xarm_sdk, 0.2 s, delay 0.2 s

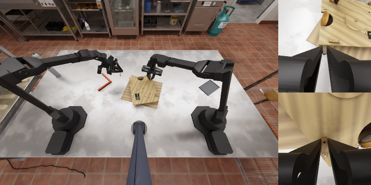R 384 -93 813, 1 1 -100, 32 95 1, 9. L 387 132 898, 9 -64 -77, -99 -16 2, 6. Head 0 60. Camera -93 0 1412, 50 0 -87, 0 -100 0
right.set_servo_cartesian([384.0, -92.7, 813.3, 179.5, 0.3, 161.3])
right.set_gripper_position(110)
left.set_servo_cartesian([387.3, 132.1, 898.4, 178.8, -39.9, -80.3])
left.set_gripper_position(79)
head.move(0.0, 59.9)

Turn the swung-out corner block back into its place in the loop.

right.set_servo_cartesian([383.3, -94.9, 813.3, 179.7, 0.3, 168.1])
right.set_gripper_position(0)
left.set_servo_cartesian([387.2, 132.0, 898.2, 178.7, -39.9, -80.3])
left.set_gripper_position(0)
